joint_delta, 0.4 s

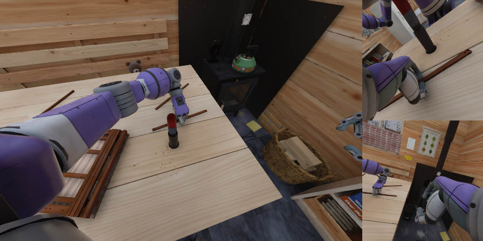R joints 25 60 21 117 101 -56 -9, 468 -271 233, 20 52 -83, 82 37 43, 18, tips 18 24 112, 17 72 116, 6 43 81, -10 40 66. L joints 94 26 -70 40 104 -98 -121, 529 196 -6, -5 -5 -100, 66 75 -7, 1, tips 18 -36 104, 19 -59 106, 6 -45 63, -10 -43 55. Torso joints 377. Base. Head 24 51. Camera 171 30 490, 58 25 -78, 40 -92 0

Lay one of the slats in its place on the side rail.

R502501498499500501500578t497465512i507533509m500562544r500500501 L498494498488499501492499t500495500i501507497m500500500r500501501
